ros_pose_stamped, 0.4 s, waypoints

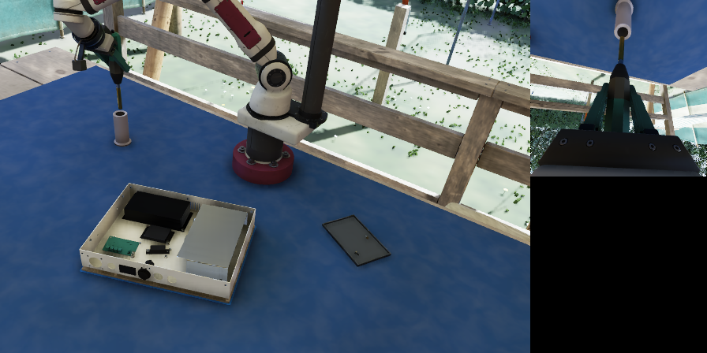R 149 -381 231, -64 -15 -75, 23 -97 0, 34. Camera 969 546 768, -71 -39 -58, -54 84 9
pose: {position: {x: 0.1491, y: -0.3813, z: 0.2312}, orientation: {x: 0.930, y: 0.109, z: -0.349, w: 0.042}}
gripper: {position: 0.0338}

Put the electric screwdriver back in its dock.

pose: {position: {x: 0.1500, y: -0.3803, z: 0.1855}, orientation: {x: 0.930, y: 0.110, z: -0.349, w: 0.042}}
gripper: {position: 0.0000}
